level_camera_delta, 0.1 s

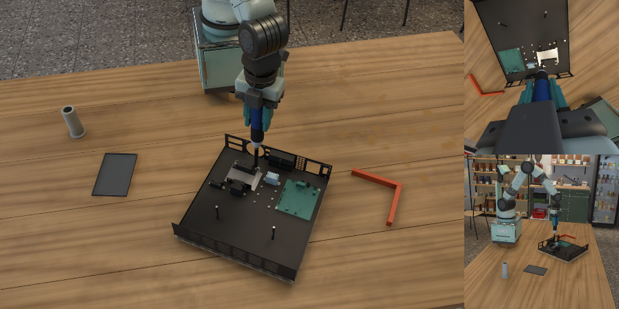R 44 655 649, -2 100 -2, -92 -1 40, 32. Camera 892, -2 76 64, 100 2 0

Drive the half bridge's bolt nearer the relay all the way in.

R499500500500500500490
